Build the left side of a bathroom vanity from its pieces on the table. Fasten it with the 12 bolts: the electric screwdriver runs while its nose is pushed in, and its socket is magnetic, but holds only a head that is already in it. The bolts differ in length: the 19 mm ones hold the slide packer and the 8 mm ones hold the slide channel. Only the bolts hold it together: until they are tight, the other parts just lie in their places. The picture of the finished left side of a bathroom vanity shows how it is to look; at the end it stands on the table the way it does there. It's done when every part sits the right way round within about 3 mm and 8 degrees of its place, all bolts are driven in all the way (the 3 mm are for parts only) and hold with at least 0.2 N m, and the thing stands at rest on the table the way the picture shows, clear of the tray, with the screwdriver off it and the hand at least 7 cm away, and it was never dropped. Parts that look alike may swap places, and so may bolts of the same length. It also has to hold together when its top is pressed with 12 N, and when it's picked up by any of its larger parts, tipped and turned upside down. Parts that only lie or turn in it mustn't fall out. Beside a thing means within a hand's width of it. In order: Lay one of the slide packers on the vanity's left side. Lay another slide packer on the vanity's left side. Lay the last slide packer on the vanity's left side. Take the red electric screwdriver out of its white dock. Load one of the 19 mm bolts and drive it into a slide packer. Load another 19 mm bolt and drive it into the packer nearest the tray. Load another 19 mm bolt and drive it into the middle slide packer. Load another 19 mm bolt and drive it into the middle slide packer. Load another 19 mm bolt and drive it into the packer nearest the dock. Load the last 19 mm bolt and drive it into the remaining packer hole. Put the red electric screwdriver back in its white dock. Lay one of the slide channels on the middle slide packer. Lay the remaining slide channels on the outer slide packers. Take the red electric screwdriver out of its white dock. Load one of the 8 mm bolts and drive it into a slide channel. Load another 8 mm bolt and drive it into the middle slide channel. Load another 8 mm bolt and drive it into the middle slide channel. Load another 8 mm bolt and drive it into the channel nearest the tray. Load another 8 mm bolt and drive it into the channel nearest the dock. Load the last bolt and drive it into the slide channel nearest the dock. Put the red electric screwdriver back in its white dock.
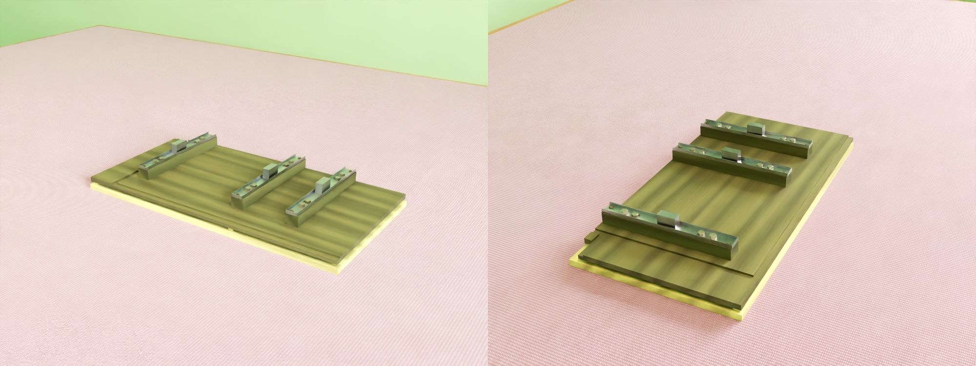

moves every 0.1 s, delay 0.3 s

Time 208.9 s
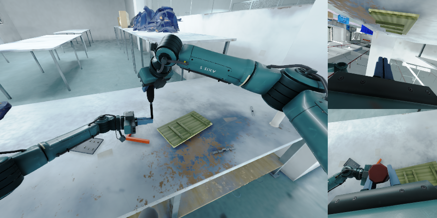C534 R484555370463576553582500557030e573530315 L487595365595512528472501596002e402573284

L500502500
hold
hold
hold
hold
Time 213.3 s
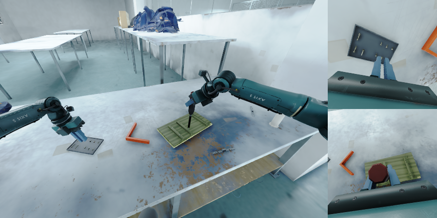C534 R533582383463576554582500557030e606546300 L399618353522598504598478498010e385551277

L494515498
L499510500
hold
hold
hold
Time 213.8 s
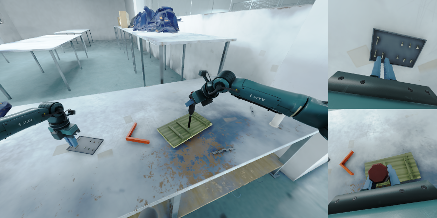C534 R533582383463576554582500557030e606546300 L388625351501600500598499481010e386552278

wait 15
L500501500
R499499499 L500504500
R499500499 L500506500
R499502499 L501507500
R500503499 L500506500
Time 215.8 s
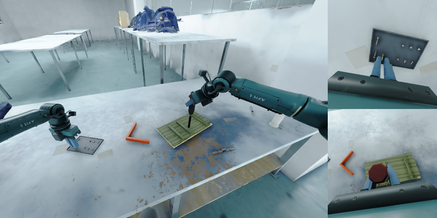C534 R533582383463576554582500557030e606546300 L388627351501600500598499481010e387552278

R500502499 L500505499
L500504499
hold
hold
L499501500500500501490
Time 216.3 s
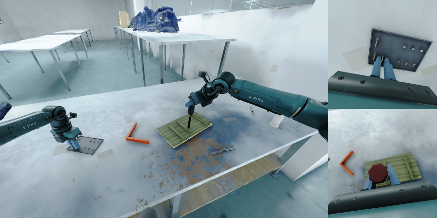C534 R532583383463576554582500557030e606546300 L388630351501600500598499481010e388554279

hold
L500502500500501500500
hold
hold
hold
